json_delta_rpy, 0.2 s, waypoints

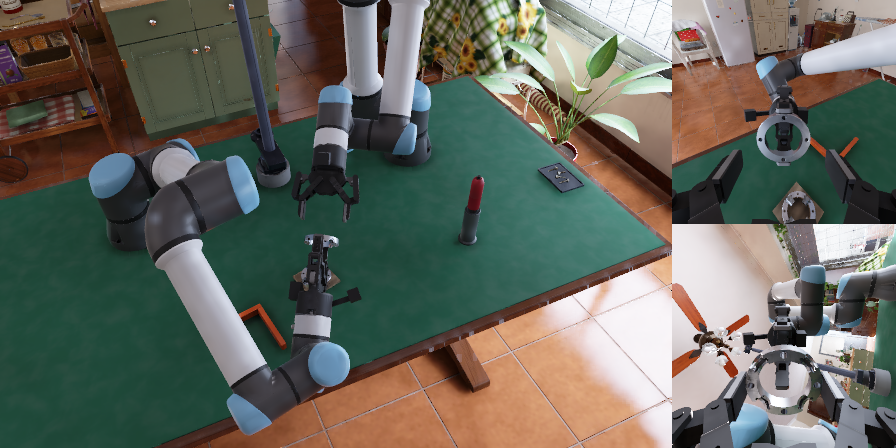R 509 -36 970, -75 44 50, -43 25 -87, 73. L 458 -7 1006, 75 -43 -50, -50 -87 0, 85. Camera 1264 -282 1825, -66 25 -71, 38 92 -4

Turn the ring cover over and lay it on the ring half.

{"right": {"position": {"x": 0.1, "y": 0.1, "z": 0.0}, "grip": 0.73}, "left": {"position": {"x": 2.2, "y": -0.6, "z": -1.0}}}
